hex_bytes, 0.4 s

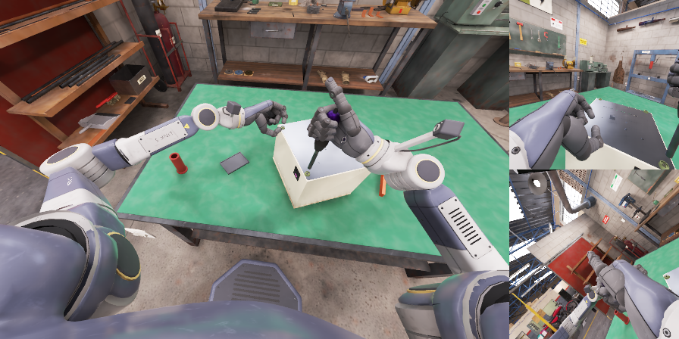R 98 216 269, -98 -14 -13, -11 -18 98, 0, tips 65 95 80, 22 34 63, 6 31 58, -11 27 52, -28 40 70. L 90 357 412, 78 60 -19, -48 37 -80, 6, tips 18 -32 106, 18 -62 108, 6 -43 74, -10 -40 66, -21 -39 59. Base. Camera 1381, 0 82 58, 100 0 0

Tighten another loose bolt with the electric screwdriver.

85685272877A7E67F6FFF800800800800800800800800800800800800800800800800800800800800800F07800800800800800800800800800800800800800800800800800800
